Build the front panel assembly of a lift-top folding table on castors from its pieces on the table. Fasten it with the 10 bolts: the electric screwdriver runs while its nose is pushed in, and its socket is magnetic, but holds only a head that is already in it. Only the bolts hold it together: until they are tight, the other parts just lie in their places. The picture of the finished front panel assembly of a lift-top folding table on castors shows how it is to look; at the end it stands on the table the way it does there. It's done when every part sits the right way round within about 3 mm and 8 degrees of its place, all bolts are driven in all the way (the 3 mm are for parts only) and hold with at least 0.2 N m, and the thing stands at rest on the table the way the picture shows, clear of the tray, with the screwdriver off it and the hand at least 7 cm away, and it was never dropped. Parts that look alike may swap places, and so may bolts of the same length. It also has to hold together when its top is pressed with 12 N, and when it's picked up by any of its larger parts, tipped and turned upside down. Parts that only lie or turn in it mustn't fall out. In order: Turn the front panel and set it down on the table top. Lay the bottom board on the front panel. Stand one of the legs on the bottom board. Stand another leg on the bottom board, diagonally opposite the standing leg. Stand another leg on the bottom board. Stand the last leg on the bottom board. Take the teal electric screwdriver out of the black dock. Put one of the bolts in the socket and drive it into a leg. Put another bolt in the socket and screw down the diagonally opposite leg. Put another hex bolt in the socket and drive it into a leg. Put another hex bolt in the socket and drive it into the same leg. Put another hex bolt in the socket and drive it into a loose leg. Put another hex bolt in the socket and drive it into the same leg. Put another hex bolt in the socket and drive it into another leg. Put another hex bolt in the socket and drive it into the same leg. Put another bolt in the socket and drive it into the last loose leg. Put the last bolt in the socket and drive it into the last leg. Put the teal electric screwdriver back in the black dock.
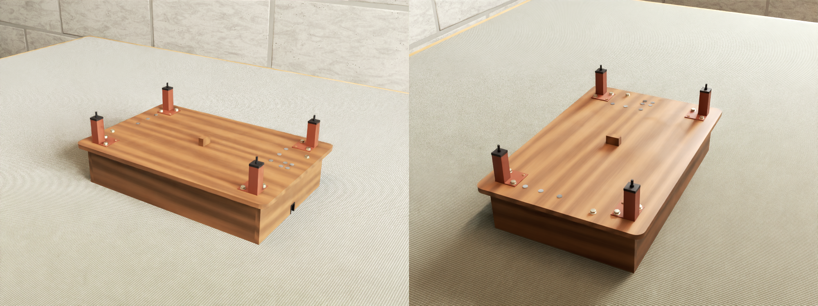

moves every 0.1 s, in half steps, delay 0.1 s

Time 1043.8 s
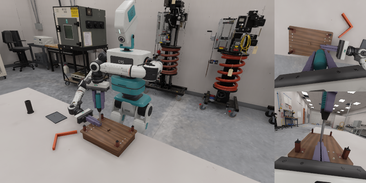C524 R447654452586511450450499413002e387628558 L447622452499600499403499523037e521559442

hold
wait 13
R500526500504500506514
R500526500504500506511
hold
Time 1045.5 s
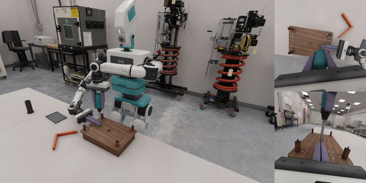C524 R447654452586511451451499413002e388628558 L447622452499600499403499523037e521559442

R500526500504502506500
hold
hold
hold
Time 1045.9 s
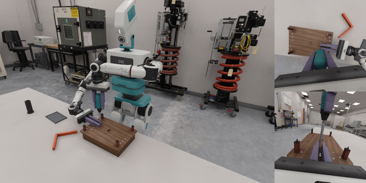C524 R447654452586511450450499414013e388628558 L447622452499600499403500523037e521559442

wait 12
R498524504 L500496500
R498520504 L498490500
R498514504 L500484500
R498508506 L502478498
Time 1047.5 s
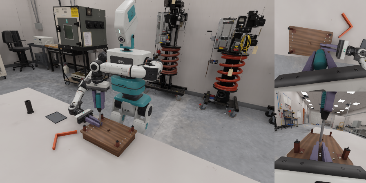C524 R447654452586511450450499414013e388628558 L447622452499600499403499523037e521558442

R493502509 L512476497
R487496511 L526482496
R475490516 L540492495
R460488523 L552500494
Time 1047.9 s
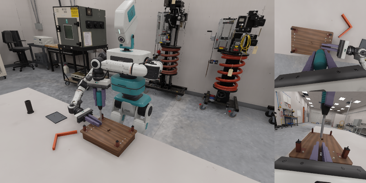C524 R445654454586514450450500414013e385626561 L450617452499600499403499524037e527557441

R444490533 L560504493
R431492540 L562504495
R423494544506500502500 L562502495
R417498545516502505500 L560502495
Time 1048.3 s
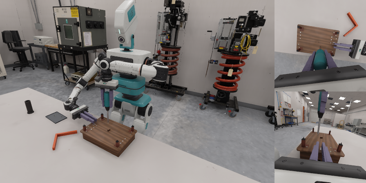C524 R434652460585514450450500414013e380624567 L462618450499600499403499523037e537557440

R413506545529504512496 L562502493
R409516546541506517500 L562500493
R406520548550508522500 L562500495
R401522546556514525505 L564502495
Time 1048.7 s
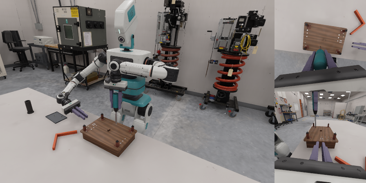C524 R415653470582531452446514417013e371613575 L475619449499600499403499523037e550559441

R399522544556518527500 L564502495
R399524544557522529500 L560502495
R397526545555524532500 L552504494
R398528549553528532500 L539508491
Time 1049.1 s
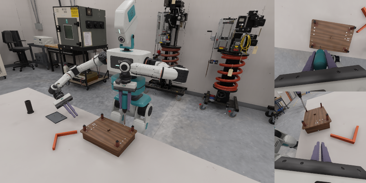C524 R393657480566565463431533435008e362599578 L489619448499600499403499524037e564560444

R396526551549532534500 L529512490
R396520549545534536500 L523514490
R395518547543534537500 L517512493
R394518549541536539500 L510508495
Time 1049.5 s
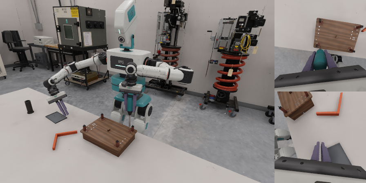C524 R371662491540589479411532467008e359590577 L496622445499600499403499523037e571562447

R399514546535536539500 L504502496
R413510541529532538500
R437508533520524528500 L500498500
R460506521514516519500
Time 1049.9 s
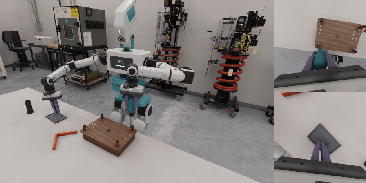C524 R349665501510599499401510498008e358587575 L497624444499600499403499524037e573563447

R477504512507508511500
R490502505
R498502500500500502500
hold
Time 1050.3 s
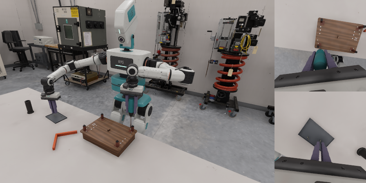C524 R343666505501600505400500507008e358587574 L497624444499600499403499523037e573563447

R502500500
hold
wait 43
R500502500
R500506502 L500500500
